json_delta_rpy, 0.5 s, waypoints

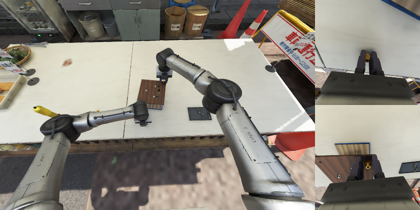R 683 -61 127, -1 1 -100, 0 -100 -1, 25. L 436 71 27, 0 0 -100, 0 -100 0, 13. Base. Head -2 63. Camera 223 -3 671, 45 -2 -89, -4 -100 0

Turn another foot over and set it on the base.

{"right": {"position": {"x": -1.0, "y": 1.0, "z": 9.3}, "rotation": {"roll": 0.5, "pitch": 0.5, "yaw": 0.0}}, "left": {"position": {"x": 0.0, "y": 0.0, "z": 10.4}, "rotation": {"roll": 0.0, "pitch": 0.0, "yaw": 0.1}, "grip": 0.09}, "base": {"forward": 0.0, "left": -0.2, "turn_left": 0.0}}
